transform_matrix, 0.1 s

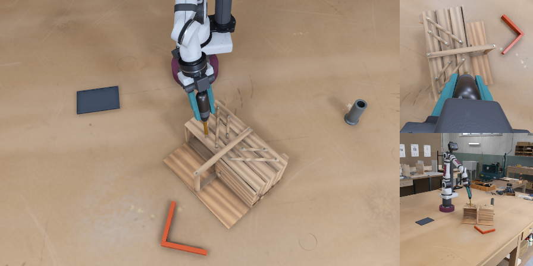R 339 -11 244, 30 13 -94, 36 -93 -2, 33. Camera 879 -82 1090, -49 5 -87, 13 99 -1
matrix: 0.884 0.359 0.300 0.339 0.334 -0.933 0.132 -0.011 0.327 -0.017 -0.945 0.244; gripper: 0.033

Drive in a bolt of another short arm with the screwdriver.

matrix: 0.885 0.359 0.296 0.339 0.335 -0.933 0.130 -0.010 0.323 -0.016 -0.946 0.240; gripper: 0.000
